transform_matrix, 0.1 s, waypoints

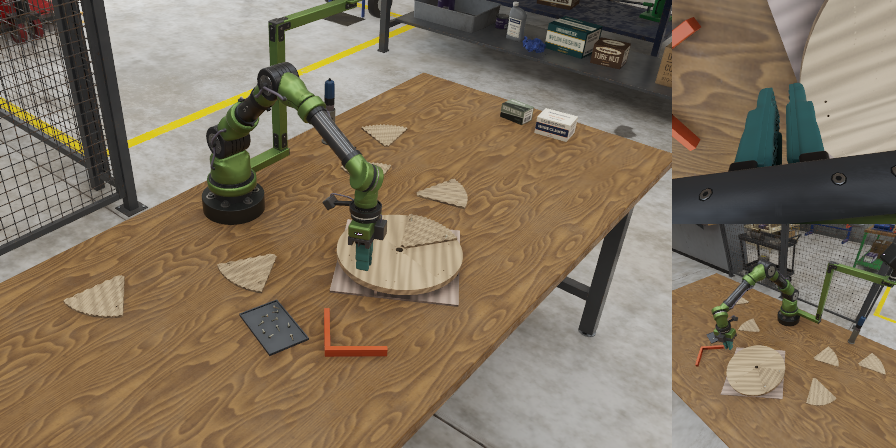R 503 -59 105, 2 -1 -100, -37 93 -2, 11. Camera 1272 -1065 1079, -53 63 -57, 76 65 2
matrix: -0.927 -0.373 0.023 0.503 -0.373 0.928 -0.007 -0.059 -0.019 -0.015 -1.000 0.105; gripper: 0.011

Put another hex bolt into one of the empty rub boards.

matrix: -0.976 -0.214 0.030 0.502 -0.214 0.977 -0.009 -0.100 -0.027 -0.015 -1.000 0.098
